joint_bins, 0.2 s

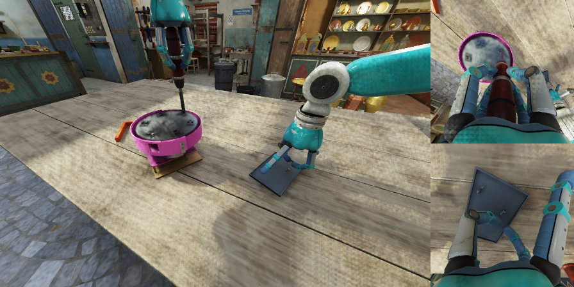R joints 67 37 -82 83 76 -71 -149, 475 -162 36, 0 0 -100, -87 -50 0, 8, tips 0 -10 111, 95 0 110, 0 11 111, -94 0 110. L joints 86 37 -69 68 -89 93 31, 563 160 265, 0 -1 -100, 95 -30 1, 23, tips 0 18 122, 19 0 122, 0 -18 122, -16 0 122. Torso joints 473. Base. Head 7 37. Camera 163 11 321, 80 10 -60, 13 -99 0

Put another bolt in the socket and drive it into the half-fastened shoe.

128 128 128 128 128 128 128 15 128 128 128 128 128 128 128 128 128 128 128 128 128 128 128 128 128 128 128 16 128 128 128 128 128 128 128 128 128 128 128 128 128 128 128 128 128 128
